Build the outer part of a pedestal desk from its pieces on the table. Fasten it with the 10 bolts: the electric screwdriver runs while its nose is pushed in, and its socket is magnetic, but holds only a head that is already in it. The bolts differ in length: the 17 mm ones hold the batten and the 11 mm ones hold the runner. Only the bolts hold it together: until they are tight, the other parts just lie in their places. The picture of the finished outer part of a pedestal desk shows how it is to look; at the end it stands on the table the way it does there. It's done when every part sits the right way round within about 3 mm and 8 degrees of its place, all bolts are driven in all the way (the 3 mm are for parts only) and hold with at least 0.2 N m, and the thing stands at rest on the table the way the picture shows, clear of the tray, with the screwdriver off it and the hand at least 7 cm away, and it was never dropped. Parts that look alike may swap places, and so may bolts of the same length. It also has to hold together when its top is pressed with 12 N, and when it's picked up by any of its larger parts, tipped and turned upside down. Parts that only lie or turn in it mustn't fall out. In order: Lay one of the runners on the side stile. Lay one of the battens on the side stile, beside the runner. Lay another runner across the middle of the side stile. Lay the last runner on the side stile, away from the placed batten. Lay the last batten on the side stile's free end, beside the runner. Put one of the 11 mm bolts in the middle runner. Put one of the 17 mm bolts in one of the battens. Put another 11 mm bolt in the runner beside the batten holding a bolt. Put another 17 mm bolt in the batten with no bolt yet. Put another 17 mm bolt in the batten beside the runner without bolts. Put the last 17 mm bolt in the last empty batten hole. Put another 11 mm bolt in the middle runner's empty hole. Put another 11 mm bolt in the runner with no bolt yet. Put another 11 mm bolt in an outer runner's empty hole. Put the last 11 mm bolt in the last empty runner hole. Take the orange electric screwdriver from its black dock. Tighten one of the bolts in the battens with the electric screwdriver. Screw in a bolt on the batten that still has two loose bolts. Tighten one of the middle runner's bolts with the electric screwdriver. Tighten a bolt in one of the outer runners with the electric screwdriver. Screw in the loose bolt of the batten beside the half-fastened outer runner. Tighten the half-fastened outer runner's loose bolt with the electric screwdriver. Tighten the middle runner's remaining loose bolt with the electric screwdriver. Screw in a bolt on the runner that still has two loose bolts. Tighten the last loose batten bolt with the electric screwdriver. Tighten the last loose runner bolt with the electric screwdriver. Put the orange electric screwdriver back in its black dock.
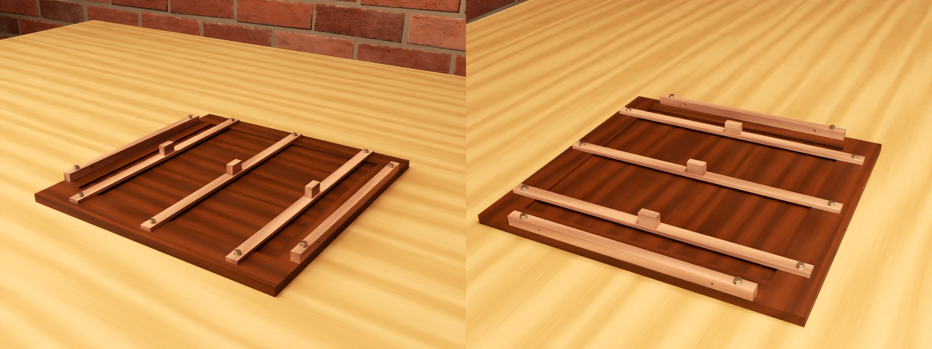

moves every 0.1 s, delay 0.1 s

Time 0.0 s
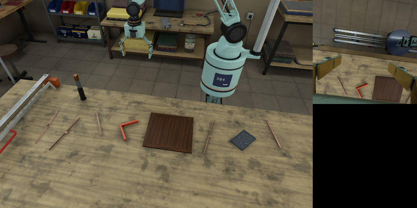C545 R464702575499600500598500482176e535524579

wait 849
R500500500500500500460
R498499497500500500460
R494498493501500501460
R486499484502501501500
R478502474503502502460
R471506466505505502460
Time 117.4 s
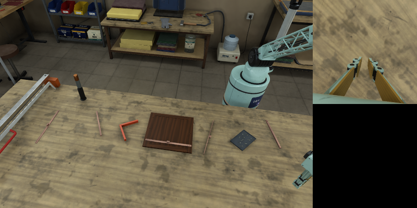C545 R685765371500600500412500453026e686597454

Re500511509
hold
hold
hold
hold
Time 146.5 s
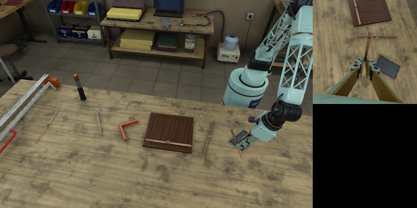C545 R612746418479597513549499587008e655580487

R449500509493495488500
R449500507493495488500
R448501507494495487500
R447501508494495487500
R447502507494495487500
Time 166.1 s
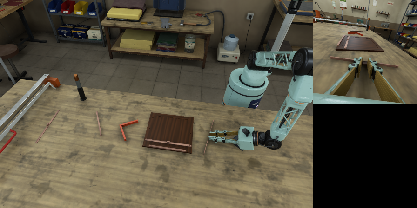C545 R591776453414538535538500593017e666627439

hold
hold
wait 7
R500495500
R500490500
R498480501499503497500
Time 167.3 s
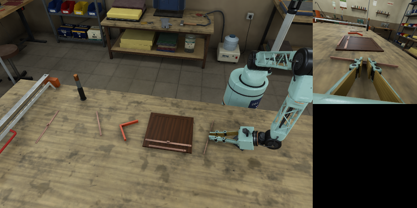C545 R591776453414538535538500593016e666627439

R493473501497506494500
R487472502495510490500
R483477502494512488500
R480483503493513487500
R479486503492512487500
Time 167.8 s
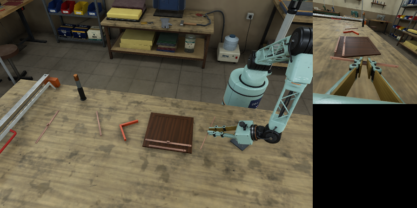C545 R585763454427553543551500586016e655605458

R477489503491512488500
R477491503491512489500
R476493504491512489500
R476493506490512490500
R475494506489512490500
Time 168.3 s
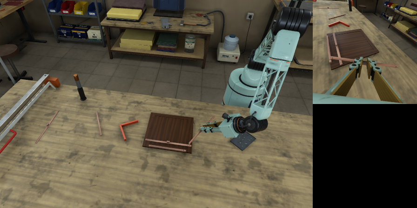C545 R573757456452573548570499572016e639595474

R474495506488511491500
R473496506488512491500
R474496507488512491500
R474497507488512492500
R474497508487512493500
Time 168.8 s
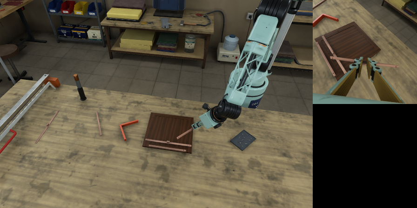C545 R559755459476589539584499554016e623590490

R474499508486512494500
R475500508486512494500
R476502507486512495500
R476503507486512495500
R477503508486512496500
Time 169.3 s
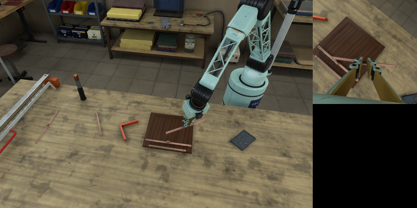C545 R546755463493598520594499534016e610588504

R477502508485512497500
R478504507485512497500
R479506507485512498500
R481508507485512498500
R482507508484512499500
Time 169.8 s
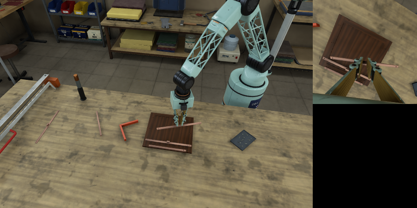C545 R533757467501600495599499512016e600588518

R483509507484512500500
R484511506485512501500
R487515505486511501500
R489518505488510501500
R492521504491508501500
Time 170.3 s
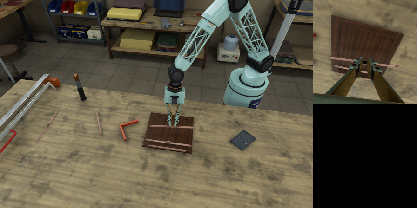C545 R525762470498596472600500492016e593589527

R496523502494505501500
R499519501
R502513500499501501500
hold
hold
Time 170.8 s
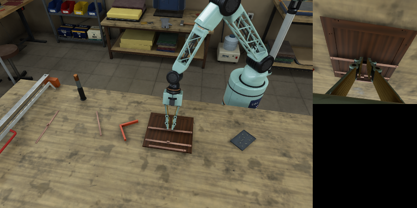C545 R522772471494592462599500484016e586594529

R501500500
hold
hold
hold
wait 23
R500501500499500500500
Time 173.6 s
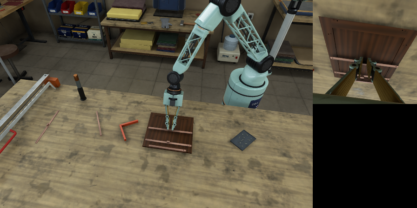C545 R523772471494593463599500484016e586594529

R500501500497500501500
R499501501496500501500
R499502501
R500504501
R500506500
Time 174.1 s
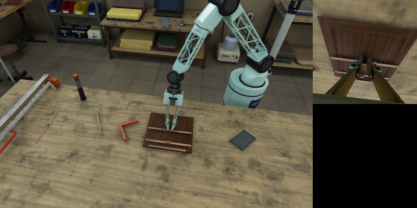C545 R522773471493591459599500483016e584595530

R500506500
hold
R500504500
hold
hold
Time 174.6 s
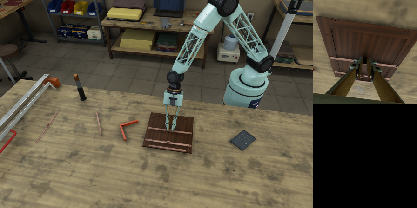C545 R522773471493591459599500483016e584595530

hold
hold
hold
hold
hold
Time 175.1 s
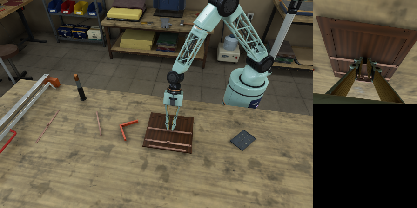C545 R522773471492590458599501483016e584595530

hold
hold
hold
hold
hold
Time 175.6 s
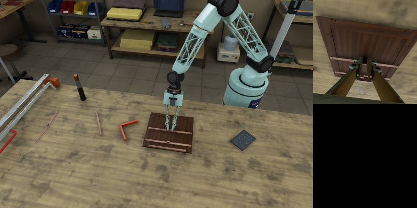C545 R522773471493591459599500483016e584595530

hold
hold
hold
hold
hold
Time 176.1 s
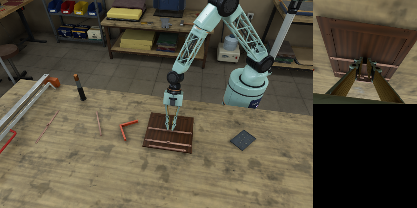C545 R522773471493591459599500483016e584595530

hold
hold
hold
hold
hold
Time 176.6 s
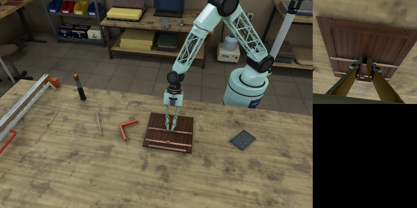C545 R522773471492590458599501483016e584595530

hold
hold
hold
hold
hold
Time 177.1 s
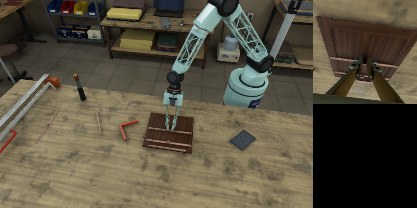C545 R522773471493591459599500483016e584595530

hold
hold
hold
hold
hold
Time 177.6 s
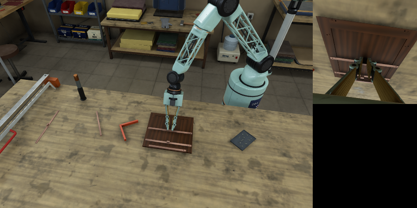C545 R522773471492591458599501483016e584595530

hold
hold
hold
hold
hold
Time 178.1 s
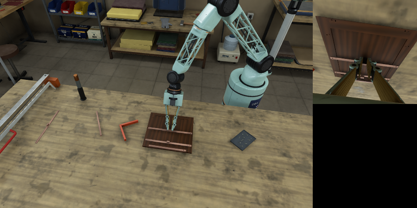C545 R522773471493591458599501483016e584595530

hold
hold
hold
hold
hold
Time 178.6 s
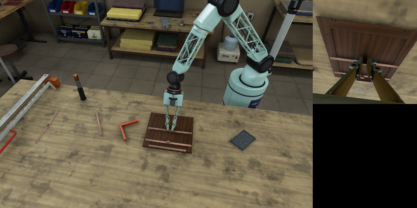C545 R522773471493591459599501483016e584595530

hold
hold
hold
hold
hold
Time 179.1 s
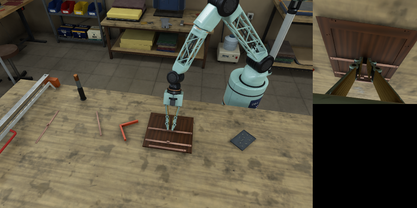C545 R522773471492590458599501483016e584595530

hold
hold
hold
R500502500
R500501500
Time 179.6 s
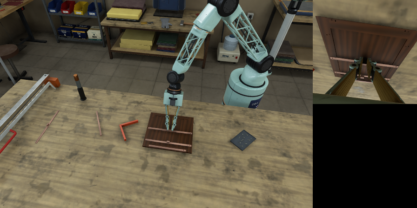C545 R522773471493591459599500483016e584595530

R500500500500500500514
R500500500500500500511
hold
hold
R500497500
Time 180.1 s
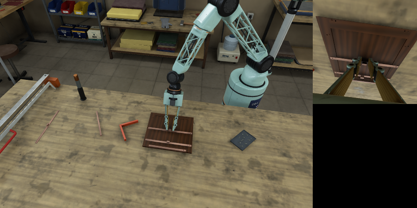C545 R522773471493591459599500483028e584595530

R500493500
R499484499
R497474498
R490468495
R478470488500500500503
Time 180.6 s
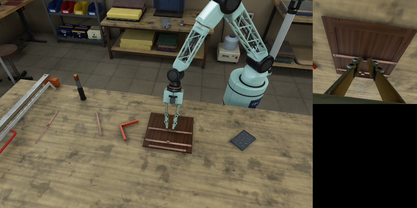C545 R521765471492591459599501483028e590590532

R467476482500500500503
R459483478500500500497
R454491476500500500500
R452499476
R458507478
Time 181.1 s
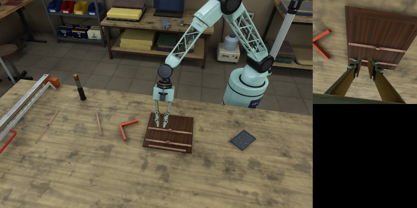C545 R502755460494592460599500484027e583597528

R468515482
R479519488
R489517494
R497511498
R500505499
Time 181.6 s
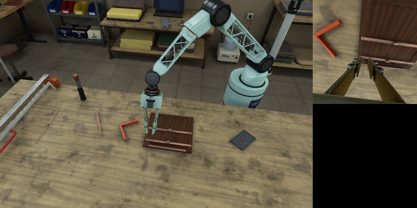C545 R489762454494591460599500484026e575607524

hold
hold
hold
hold
B499498500
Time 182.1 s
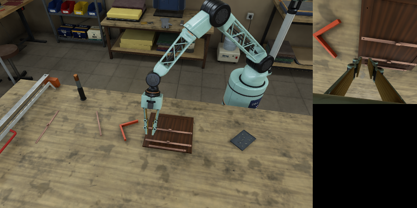C545 R489763454492591459599501483027e575607524

B496494500
B491489500
B486483500
B482477500
B479472500
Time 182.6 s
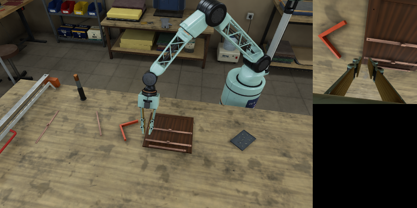C545 R480763456492591459599501483026e567606526

B475468500
B472463500
B469459500
B465456500
B463452500
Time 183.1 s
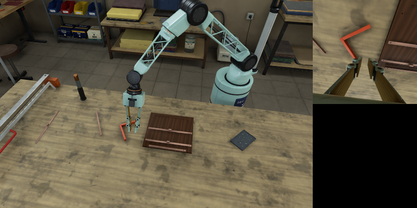C545 R458763460492591459599501483026e547607529

B461448500
R500501500 B458446501
B457445501
B457444500
B455442500
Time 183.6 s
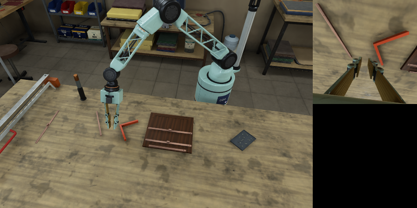C545 R423763466492591459599501483026e513607536

B455442500
B455442500
B456443500
B456443500
B457445500
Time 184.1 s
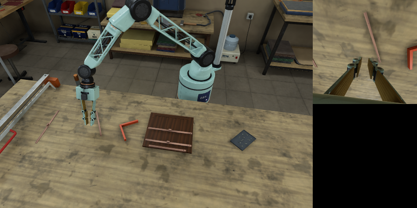C545 R381763474493591459599501484027e467607545

B459447501
B462450501
B464454500
B467458500
B470461500
